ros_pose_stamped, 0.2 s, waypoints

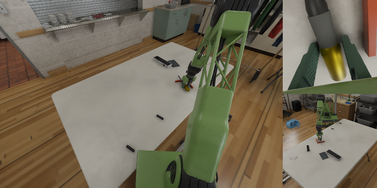R 797 -209 8, 7 1 -100, 24 -97 1, 42. Base. Head 2 48. Camera 20 197 747, 67 2 -74, 3 -100 0
pose: {position: {x: 0.7966, y: -0.2086, z: 0.0075}, orientation: {x: -0.992, y: -0.123, z: -0.036, w: 0.002}}
gripper: {position: 0.0421}
base: {forward: 0.0000, left: 0.0000, turn_left: 0.000}
head: {pan: 0.034, tilt: 0.836}

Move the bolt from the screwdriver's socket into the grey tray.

pose: {position: {x: 0.7985, y: -0.2065, z: 0.0325}, orientation: {x: -0.992, y: -0.123, z: -0.037, w: 0.001}}
